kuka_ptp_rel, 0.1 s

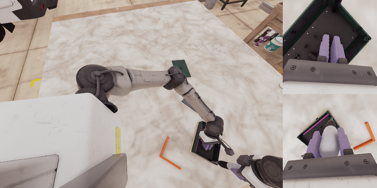R joints 100 23 -110 94 89 -82 -47, 553 -107 982, 9 -20 -98, -89 -46 2, 34. L joints 64 19 -90 76 96 -46 133, 553 -31 808, -2 -62 -78, -100 2 1, 9. Torso joints 330. Base. Camera 168 60 1457, 5 42 -91, 99 -12 0

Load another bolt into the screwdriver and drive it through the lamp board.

R: PTP_REL {A1 0.30, A2 0.08, A3 0.23, A4 0.09, A5 0.26, A6 -0.32, A7 -0.07}
R: GRIP(13.5)
L: PTP_REL {A1 0.00, A2 -0.03, A3 0.02, A4 -0.07, A5 0.03, A6 -0.02, A7 -0.05}
L: GRIP(9.4)
